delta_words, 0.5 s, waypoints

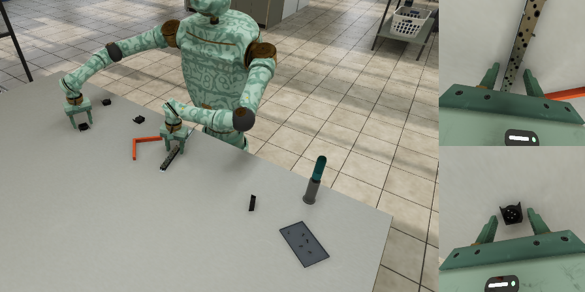R -630 836 1172, -1 100 0, -82 0 -57, 64. L -172 848 1007, -2 100 0, -96 -2 27, 52. Base. Camera 866, 2 63 77, 100 -3 0

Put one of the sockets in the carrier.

R right 1 down 16 tipaway 0
